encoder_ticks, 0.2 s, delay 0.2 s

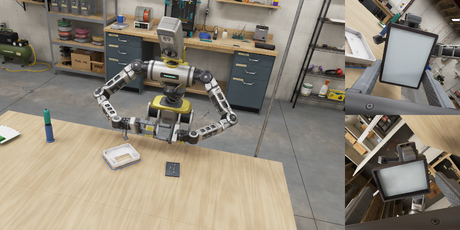R joints 35 45 -58 98 148 -46 22, 400 -26 152, -1 100 0, -50 0 -87, 107. L joints 30 42 -56 99 143 -45 -67, 388 9 134, 0 -100 -1, -87 -1 50, 68. Torso joints 377. Base. Camera 1748 286 1036, -86 -13 -49, -20 98 9
2444,2562,1390,3167,3737,1519,2293,107,2391,2527,1416,3174,3676,1539,1284,68,377,0,0,2048

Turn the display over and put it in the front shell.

2419,2527,1424,3176,3673,1535,2340,107,2390,2527,1416,3174,3676,1539,1284,58,377,0,0,2048
